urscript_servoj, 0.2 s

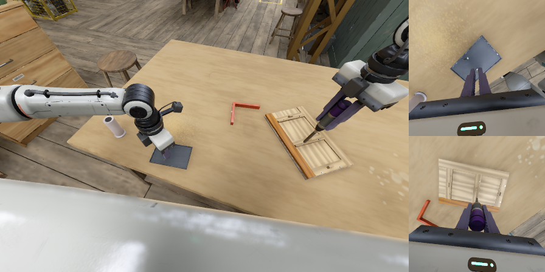R joints 73 55 -62 94 -100 105 101, 485 -333 165, 0 -2 -100, -91 -42 0, 29. L joints 75 50 -94 122 74 -82 -146, 360 186 41, 0 0 -100, -63 -77 0, 10. Torso joints 335. Base. Camera 139 10 531, 54 8 -84, 14 -99 0
servoj([1.2684, 0.9550, -1.0748, 1.6453, -1.7435, 1.8332, 1.7560]) # right
rq_move(196) # right
servoj([1.3166, 0.8716, -1.6362, 2.1298, 1.2945, -1.4381, -2.5443]) # left
rq_move(234) # left
set_torso([0.335])
set_base([0.000, 0.000, 0.0000])

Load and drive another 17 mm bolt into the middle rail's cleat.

servoj([1.2692, 0.9522, -1.0753, 1.6476, -1.7430, 1.8350, 1.7611]) # right
rq_move(255) # right
set_base([0.000, 0.000, 0.0004])
